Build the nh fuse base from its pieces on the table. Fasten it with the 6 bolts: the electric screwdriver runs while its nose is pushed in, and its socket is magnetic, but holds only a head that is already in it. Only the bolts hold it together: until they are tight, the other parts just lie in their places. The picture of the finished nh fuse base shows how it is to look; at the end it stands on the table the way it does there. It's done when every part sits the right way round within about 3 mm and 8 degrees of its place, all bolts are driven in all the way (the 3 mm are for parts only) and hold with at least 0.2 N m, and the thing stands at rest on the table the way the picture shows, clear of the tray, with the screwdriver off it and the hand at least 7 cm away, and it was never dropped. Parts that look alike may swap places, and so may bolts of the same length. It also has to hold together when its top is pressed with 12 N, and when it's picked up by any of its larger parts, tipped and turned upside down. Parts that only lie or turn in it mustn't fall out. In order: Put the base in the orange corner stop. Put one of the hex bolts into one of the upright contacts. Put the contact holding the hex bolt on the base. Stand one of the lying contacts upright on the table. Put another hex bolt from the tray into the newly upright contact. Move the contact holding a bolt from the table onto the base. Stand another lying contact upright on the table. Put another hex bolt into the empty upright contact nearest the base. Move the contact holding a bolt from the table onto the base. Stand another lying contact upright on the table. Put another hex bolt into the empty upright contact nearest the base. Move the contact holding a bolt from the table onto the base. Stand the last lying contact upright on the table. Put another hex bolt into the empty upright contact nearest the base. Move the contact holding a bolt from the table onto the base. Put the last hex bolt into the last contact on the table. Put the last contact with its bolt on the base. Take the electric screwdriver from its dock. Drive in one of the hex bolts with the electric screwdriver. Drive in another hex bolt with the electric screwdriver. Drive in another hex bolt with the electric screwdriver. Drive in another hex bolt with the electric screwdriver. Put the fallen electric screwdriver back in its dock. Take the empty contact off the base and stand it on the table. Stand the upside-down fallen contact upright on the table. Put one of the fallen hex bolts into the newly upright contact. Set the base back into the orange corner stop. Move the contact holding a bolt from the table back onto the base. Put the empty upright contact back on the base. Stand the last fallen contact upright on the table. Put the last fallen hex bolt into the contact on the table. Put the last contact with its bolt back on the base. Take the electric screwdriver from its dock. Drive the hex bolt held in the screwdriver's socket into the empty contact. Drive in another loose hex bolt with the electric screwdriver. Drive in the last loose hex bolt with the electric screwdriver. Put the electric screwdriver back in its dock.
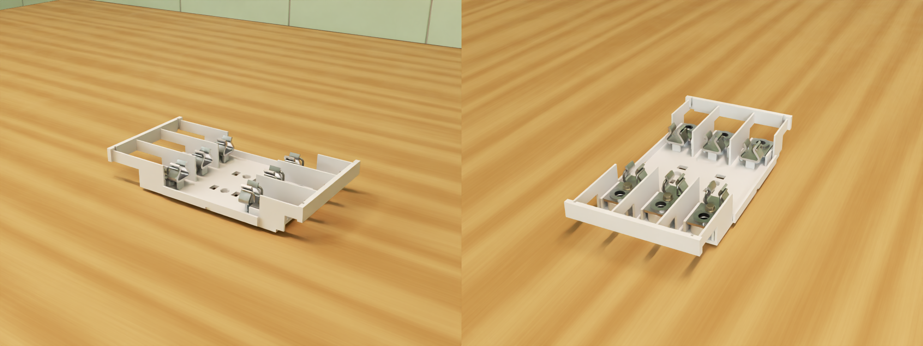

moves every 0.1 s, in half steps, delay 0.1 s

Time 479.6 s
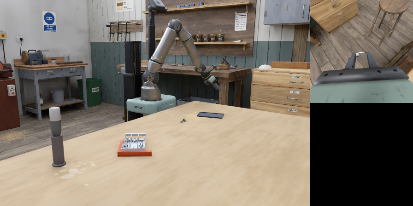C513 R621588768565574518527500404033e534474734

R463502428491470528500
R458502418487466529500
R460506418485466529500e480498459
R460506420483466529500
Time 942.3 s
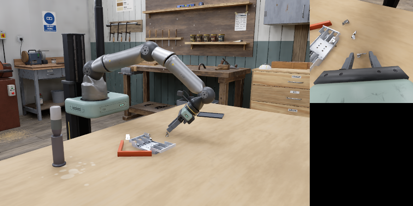C513 R517599557430571511516500599046e495511595

hold
hold
hold
hold
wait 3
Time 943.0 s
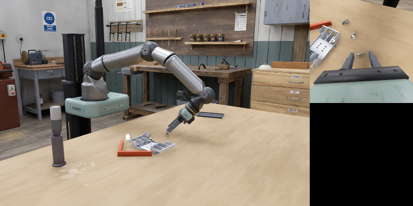C513 R517599557430571511516500599046e495511595

hold
R500502500
R498512500
R496524500
R496524500
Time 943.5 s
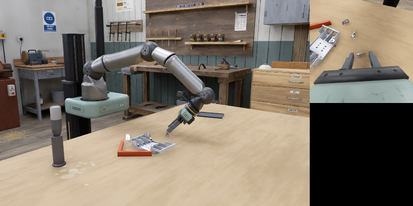C513 R517600557430571511516500599046e495512595

R498514502
R498508502
hold
R500504500
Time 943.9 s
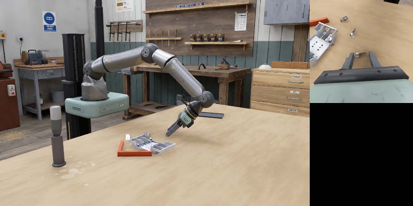C513 R516604557430571511516500599046e495514594

hold
R500502500
R500502500
hold
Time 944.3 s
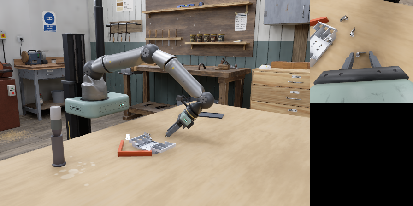C513 R516605557430571511516500599046e495514594

hold
hold
hold
hold
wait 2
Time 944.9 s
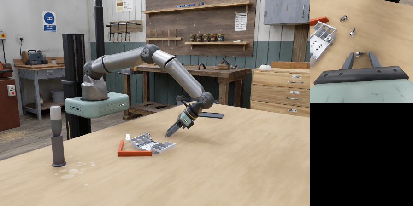C513 R516605557430571511516500599046e495514594

hold
hold
hold
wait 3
R500500500500500500497
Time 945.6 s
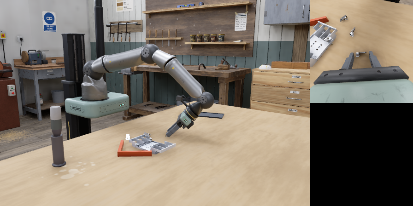C513 R516605557430571511516500599046e495514594

hold
hold
R500500500500500500497
hold
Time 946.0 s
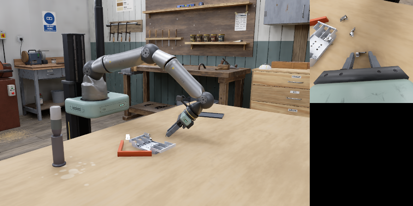C513 R516605557430571511516500599043e495514594

R500500500500500500497
hold
R500500500500500500497
hold
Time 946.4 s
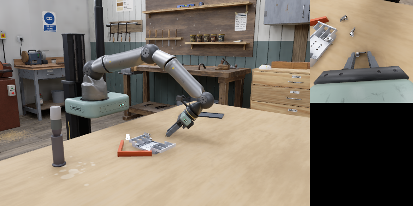C513 R516605557430571511516500599034e495514594

R500500500500500500497
hold
R500500500500500500497
hold
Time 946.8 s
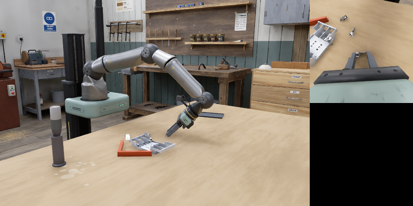C513 R516605557430571511516500599033e495514594

hold
R500500500500500500497
hold
hold
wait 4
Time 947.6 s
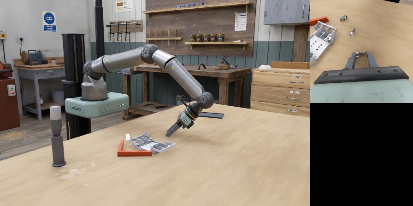C513 R516605557430571511516500599033e495514594

hold
hold
hold
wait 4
R500488500
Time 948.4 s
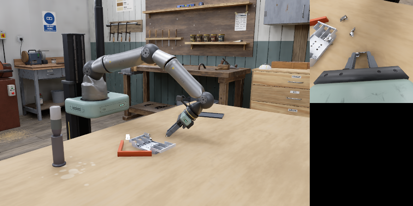C513 R516605557430571511516500599033e495514594

R500466498
R500446498500502498500e492464510
R500432500500504496500
R498444504495518482500
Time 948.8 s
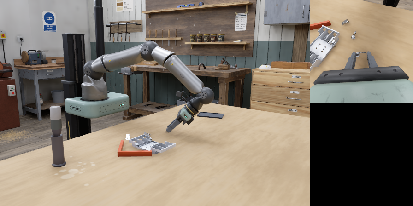C513 R516598557431572512516500599033e494509596

R500476502488542462500
R500498502482556451500
R502506504476560449500
R500506504468562451500
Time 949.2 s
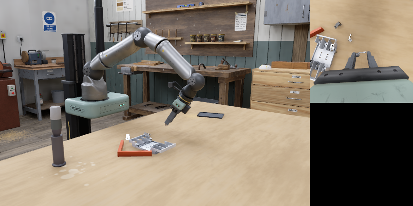C513 R516591557455587520543501590033e485491595

R500506502462562456500
R502506502458558460500
R502510502454558466500
R500512500451558472500
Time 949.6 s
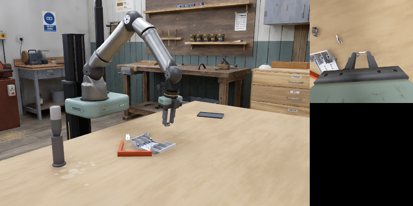C513 R516593558495600505579501561033e473473603

R500512502447556478500
R500512502447554484500e562522631
R502510502450550492500e577552647
R502510502454548496500
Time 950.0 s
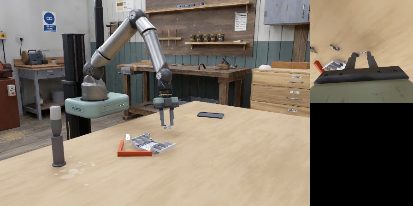C513 R515596558506594466598501520033e480471626

R504510502458542500500e571606651
R504510502462534504500
R504516500476520503500
R502522502
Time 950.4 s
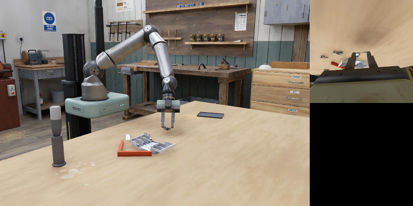C513 R515598559491578439599501487033e494491656

R500522498
R500516500
R500510500
R500506500
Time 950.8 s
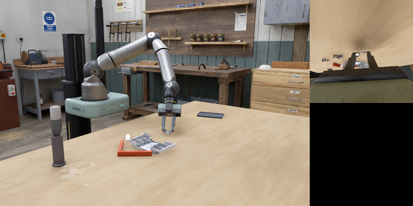C513 R516602559489576436599501484033e497498659

R502504500
hold
hold
hold
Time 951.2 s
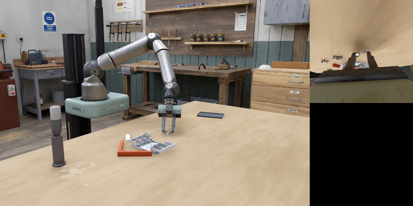C513 R516603559489576436599501484033e497498659

hold
hold
R500502500
R500506502
R500506502
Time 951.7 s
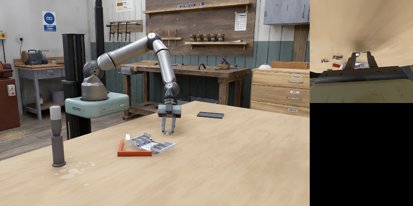C513 R516603559489576436599501484033e498499659

R500504502
R500504500
hold
hold
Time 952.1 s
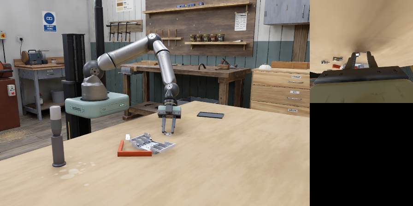C513 R516604559489576436599501484033e498499659

hold
hold
hold
hold
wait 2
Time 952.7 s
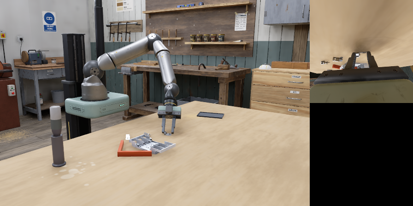C513 R516604559489576436599501484033e498499659

hold
hold
R500500498500500500509
hold
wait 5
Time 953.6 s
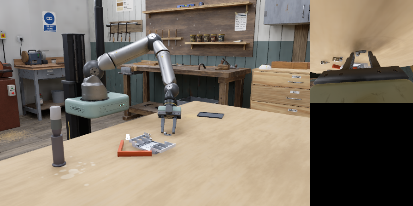C513 R516604559489576436599501484042e498499659

hold
hold
hold
hold
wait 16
